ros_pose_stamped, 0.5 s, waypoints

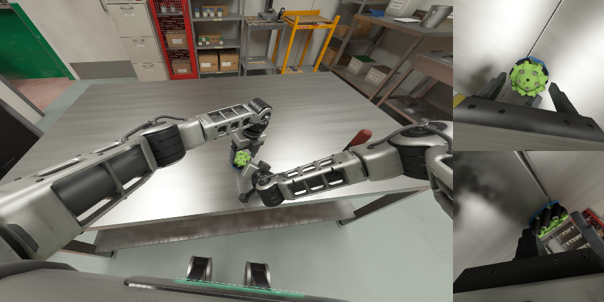R 462 -66 21, 79 12 -60, 17 90 40, 0. L 486 -25 39, -9 15 -99, 50 -85 -17, 88. Base. Head 5 50. Camera 117 7 514, 64 6 -77, 9 -100 0
right_pose: {position: {x: 0.4619, y: -0.0665, z: 0.0214}, orientation: {x: 0.167, y: 0.879, z: 0.146, w: 0.422}}
right_gripper: {position: 0.0000}
left_pose: {position: {x: 0.4860, y: -0.0252, z: 0.0389}, orientation: {x: -0.961, y: -0.263, z: 0.023, w: 0.082}}
left_gripper: {position: 0.0879}
base: {forward: 0.0000, left: 0.0000, turn_left: 0.000}
head: {pan: 0.088, tilt: 0.874}

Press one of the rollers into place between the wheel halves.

right_pose: {position: {x: 0.4655, y: -0.0661, z: 0.0177}, orientation: {x: 0.166, y: 0.879, z: 0.147, w: 0.423}}
